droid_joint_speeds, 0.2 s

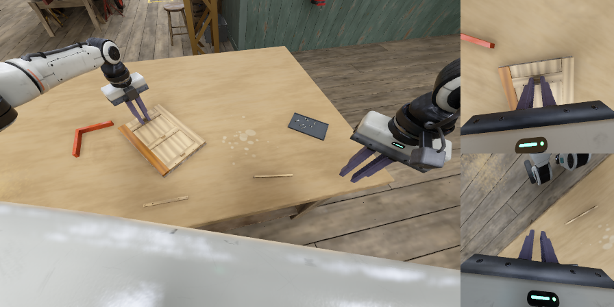R joints 97 65 -98 124 -88 88 -92, 371 -272 133, 0 -1 -100, 50 86 -1, 17. L joints 80 45 -92 52 90 -79 -117, 574 427 31, 0 0 -100, 83 -56 0, 17. Torso joints 323. Base. Camera 139 10 519, 54 8 -84, 14 -99 0

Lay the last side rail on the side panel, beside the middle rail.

[0.00, 0.00, 0.00, 0.00, 0.00, 0.00, 0.00, 0.87, 0.00, 0.01, 0.01, 0.01, 0.00, 0.00, -0.01, 0.75, 0.000, 0.000, 0.000, 0.00]
